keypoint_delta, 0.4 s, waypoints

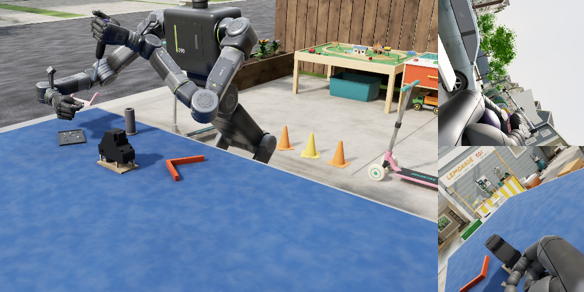R -499 524 1660, 97 20 -11, -11 0 -99, 0, tips 18 40 106, 19 53 108, 6 44 69, -10 41 62, -21 40 56. L -435 194 1655, -82 -47 33, 34 7 94, 0, tips 37 -64 103, 19 -34 72, 5 -33 71, -9 -30 67, -22 -31 61. Base. Camera 1423, 0 38 93, 100 0 0

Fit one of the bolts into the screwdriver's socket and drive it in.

R510514495504443499504443499t500501499i500498499m500500500l500500500 L490496478512489506510489506t498498500i501487485m499489490r499489485l499490485 B500500500
